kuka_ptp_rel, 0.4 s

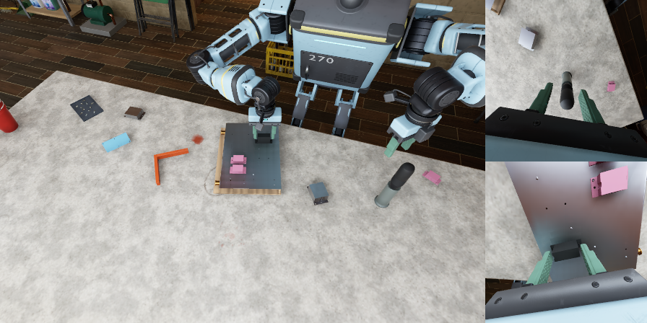R joints 94 43 -70 121 75 -101 55, 426 -177 74, 0 0 -100, 31 -95 0, 55. L joints 152 44 -114 104 -68 85 99, 499 230 242, 1 0 -100, -71 71 0, 51. Torso joints 368. Base. Camera 1098 9 857, -55 -23 -81, -34 94 -3

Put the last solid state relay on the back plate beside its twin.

R: PTP_REL {A1 6.78, A2 2.53, A3 -0.81, A4 0.12, A5 6.62, A6 -0.45, A7 -0.77}
L: PTP_REL {A1 0.00, A2 -0.02, A3 2.74, A4 -1.36, A5 0.71, A6 3.06, A7 -0.24}
SET_torso({t1 1.7})
